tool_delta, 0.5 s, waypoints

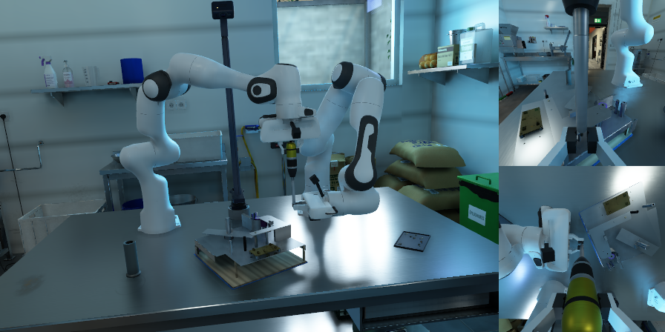R 129 206 1231, 1 100 -2, -99 1 -10, 34. L 139 406 1229, -100 -1 -1, -1 0 100, 11. Camera 572, -1 20 98, 100 6 0

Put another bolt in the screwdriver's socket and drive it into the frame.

R500500495500500500490 L500500500500500500499
